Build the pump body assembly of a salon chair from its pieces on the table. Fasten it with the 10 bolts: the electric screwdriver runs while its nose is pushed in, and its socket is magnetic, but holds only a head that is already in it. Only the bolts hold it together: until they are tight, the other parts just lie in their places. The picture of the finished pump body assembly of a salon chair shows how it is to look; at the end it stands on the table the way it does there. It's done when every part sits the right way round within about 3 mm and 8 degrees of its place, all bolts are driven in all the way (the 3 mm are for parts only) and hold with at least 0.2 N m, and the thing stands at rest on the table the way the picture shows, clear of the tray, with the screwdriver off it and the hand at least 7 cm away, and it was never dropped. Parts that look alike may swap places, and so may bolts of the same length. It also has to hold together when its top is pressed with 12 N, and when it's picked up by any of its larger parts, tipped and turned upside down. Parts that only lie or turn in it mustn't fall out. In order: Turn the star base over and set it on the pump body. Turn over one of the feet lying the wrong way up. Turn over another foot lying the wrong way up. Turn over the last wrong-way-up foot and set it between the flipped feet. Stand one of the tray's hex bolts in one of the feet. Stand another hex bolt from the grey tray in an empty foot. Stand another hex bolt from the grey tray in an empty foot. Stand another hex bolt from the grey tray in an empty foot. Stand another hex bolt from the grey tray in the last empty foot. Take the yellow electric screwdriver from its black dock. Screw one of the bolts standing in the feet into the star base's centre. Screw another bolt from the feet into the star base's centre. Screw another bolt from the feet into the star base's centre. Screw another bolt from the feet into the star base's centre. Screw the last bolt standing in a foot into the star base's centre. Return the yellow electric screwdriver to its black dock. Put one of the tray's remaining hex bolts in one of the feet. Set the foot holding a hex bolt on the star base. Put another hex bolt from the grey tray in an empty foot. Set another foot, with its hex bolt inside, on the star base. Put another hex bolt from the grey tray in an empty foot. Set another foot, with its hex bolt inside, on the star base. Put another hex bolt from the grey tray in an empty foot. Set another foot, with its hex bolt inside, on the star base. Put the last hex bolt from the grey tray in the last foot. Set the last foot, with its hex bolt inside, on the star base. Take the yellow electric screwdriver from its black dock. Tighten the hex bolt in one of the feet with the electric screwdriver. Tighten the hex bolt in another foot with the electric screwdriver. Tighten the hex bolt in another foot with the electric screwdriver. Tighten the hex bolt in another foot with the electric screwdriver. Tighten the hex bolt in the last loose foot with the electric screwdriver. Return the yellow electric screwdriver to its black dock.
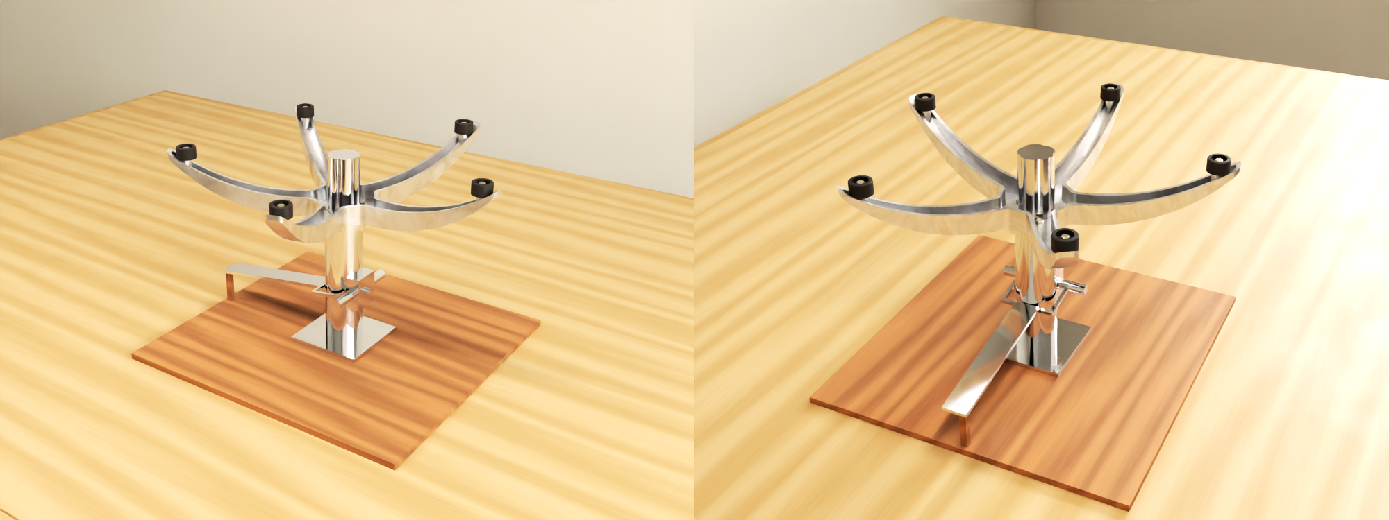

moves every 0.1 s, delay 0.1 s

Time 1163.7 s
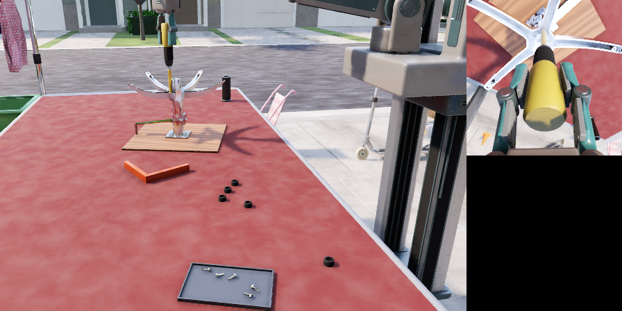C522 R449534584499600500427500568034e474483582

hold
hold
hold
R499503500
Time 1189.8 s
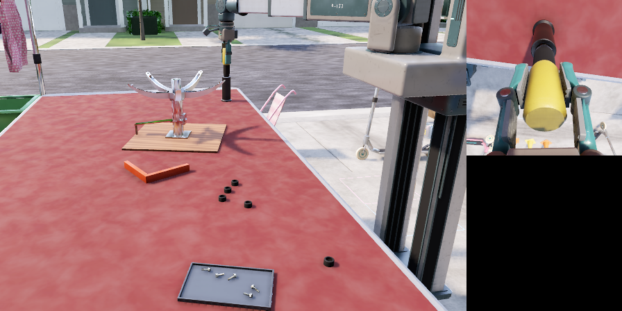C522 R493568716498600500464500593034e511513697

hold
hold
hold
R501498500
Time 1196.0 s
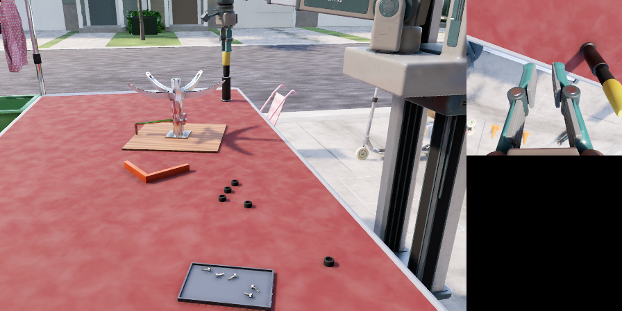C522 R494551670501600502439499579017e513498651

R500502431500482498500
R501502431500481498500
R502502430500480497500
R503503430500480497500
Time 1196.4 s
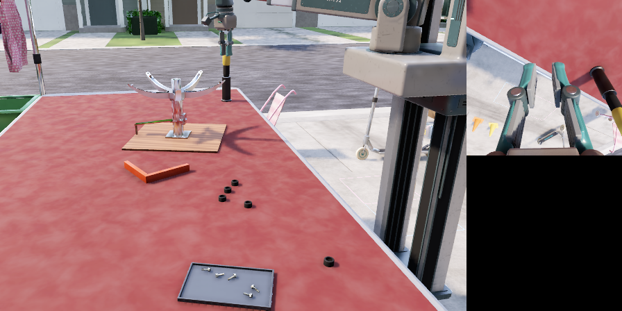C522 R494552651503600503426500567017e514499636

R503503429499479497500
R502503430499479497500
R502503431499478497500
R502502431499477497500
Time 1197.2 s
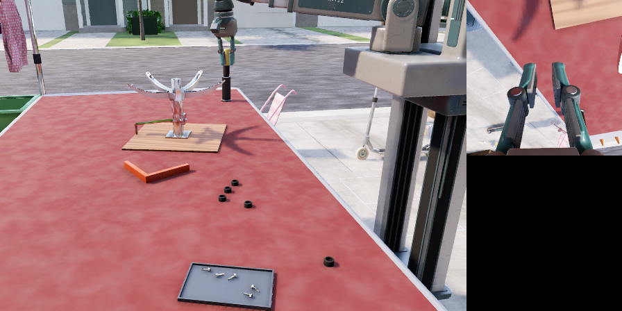C522 R496553606508600506403506525017e516500597

R501500432498476496500
R501501431498476496500
R501501432498475496500
R502500432498475496500
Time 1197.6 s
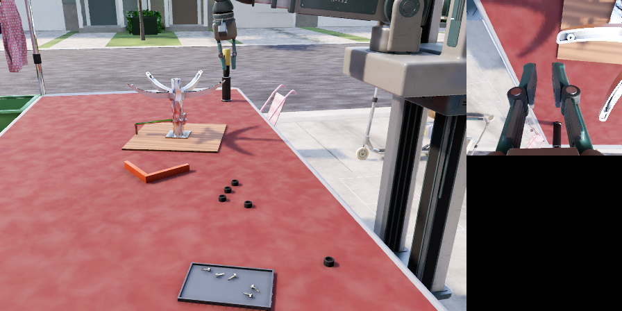C522 R497553585511599508401511499017e516500579

R502499433497475495500
R503499433497475495500
R502500432497475495500
R502500432497475495500
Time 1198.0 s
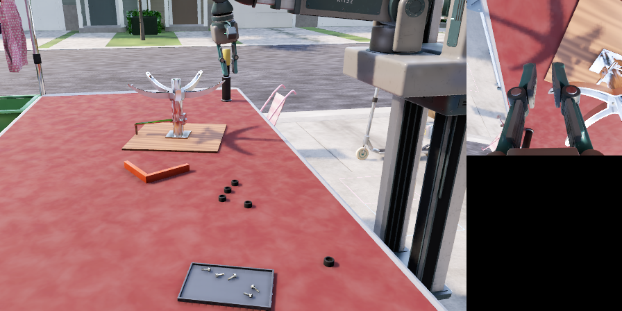C522 R498553563513599509405516472017e516501561

R502500432497476495500
R501500433497476495500
R500500433496476495500
R498501432496476494500
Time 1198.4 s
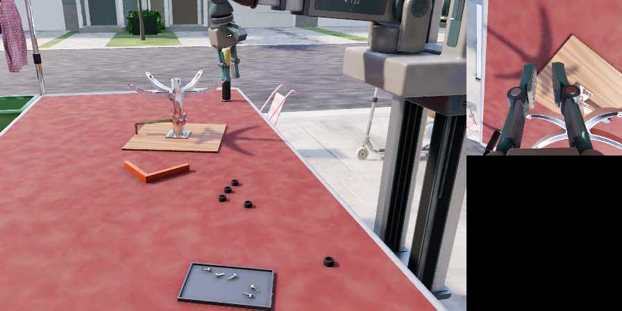C522 R499553541516598511417519447017e514501542

R499503431496476494500
R500506430496476494500
R501509431496476494500
R501511433496477494500
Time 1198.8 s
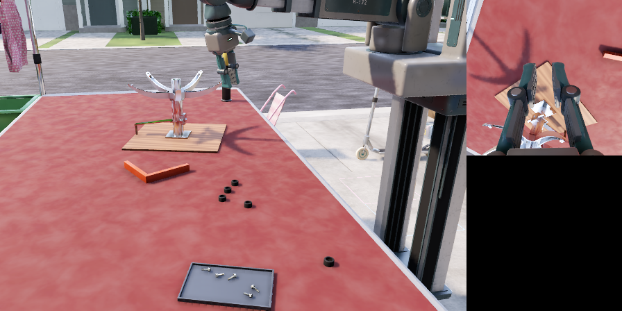C522 R499554520519597512436522426017e511502523

R502513433496477494500
R503515433496477494500
R503518433495478494500
R502521434495478494500
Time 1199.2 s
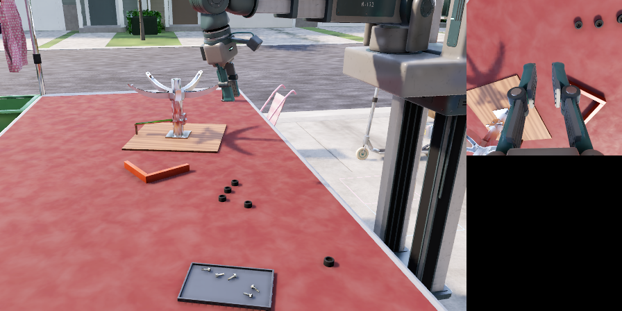C522 R500558498522597514459522412017e509505503

R501523436495479495500
R500524437495479495500
R500526437495479495500
R500528437495480494500
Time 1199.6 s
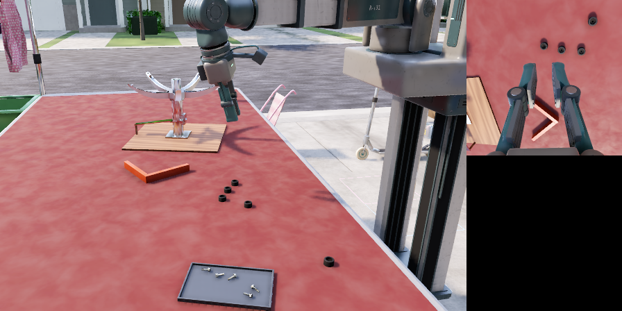C522 R501566475525596515485519403017e507513480

R500530437495481494500
R501530438496481495500
R501529439496482495500
R502528438496482495500
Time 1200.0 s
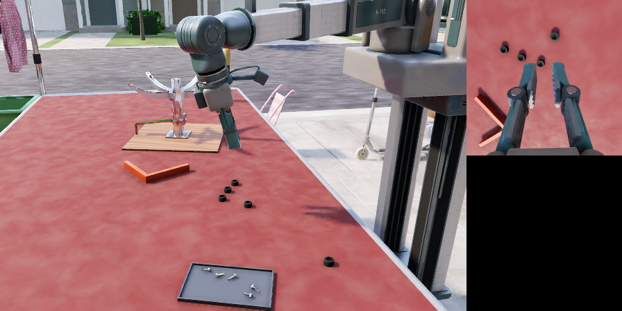C522 R501574458527595517505516401017e505520465

R501528438495483495500
R501528437495484495500
R502528437496485495500
R502529437496486496500
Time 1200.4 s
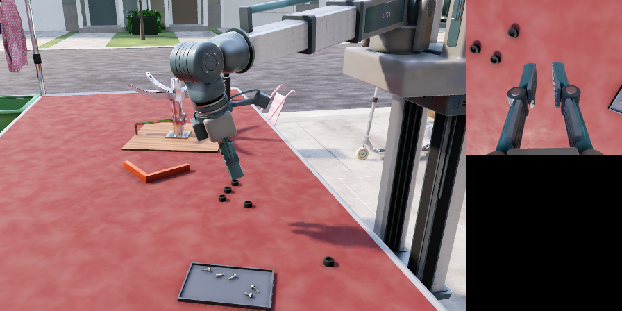C522 R502584436529594518527510404017e502530441

R502529437496487496500
R501530438496488496500
R501530440497489497500
R500528444497491497500
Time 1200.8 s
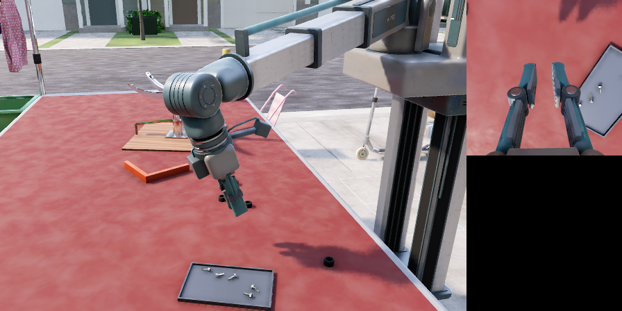C522 R503592418531593519539506408017e501537427

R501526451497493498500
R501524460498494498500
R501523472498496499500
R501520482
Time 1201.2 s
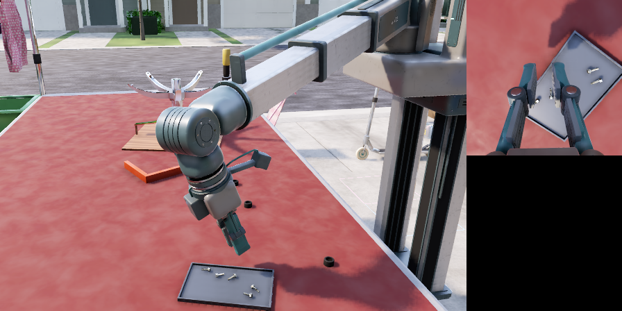C522 R503601400532593519548502412017e500547408

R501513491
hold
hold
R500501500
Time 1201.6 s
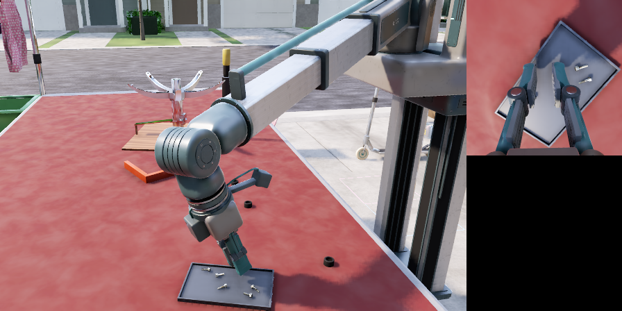C522 R504606397532593519550501413017e500550406

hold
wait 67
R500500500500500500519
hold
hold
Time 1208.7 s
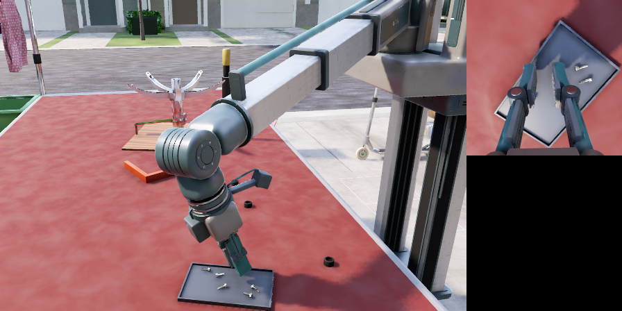C522 R504606397532593519549501413018e500550406

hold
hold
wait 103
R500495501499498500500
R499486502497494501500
